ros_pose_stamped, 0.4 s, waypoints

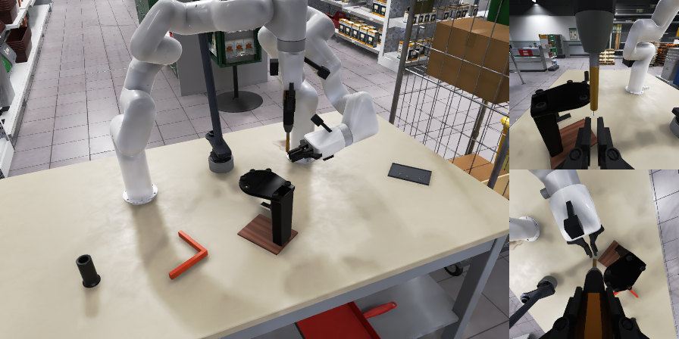R 354 124 406, 0 -1 -100, 93 -36 0, 30. L 355 155 220, 0 -98 -19, -100 0 0, 8. Camera 1282 -328 856, -78 29 -55, 36 93 -3
right_pose: {position: {x: 0.3542, y: 0.1237, z: 0.4056}, orientation: {x: 0.825, y: 0.565, z: -0.003, w: 0.003}}
right_gripper: {position: 0.0302}
left_pose: {position: {x: 0.3555, y: 0.1553, z: 0.2204}, orientation: {x: 0.543, y: -0.547, z: 0.451, w: 0.451}}
left_gripper: {position: 0.0080}

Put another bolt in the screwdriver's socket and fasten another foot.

right_pose: {position: {x: 0.3681, y: 0.0380, z: 0.4005}, orientation: {x: 0.889, y: 0.459, z: -0.002, w: 0.002}}
right_gripper: {position: 0.0204}
left_pose: {position: {x: 0.3594, y: 0.2482, z: 0.1958}, orientation: {x: 0.460, y: -0.693, z: 0.462, w: 0.308}}
left_gripper: {position: 0.0090}
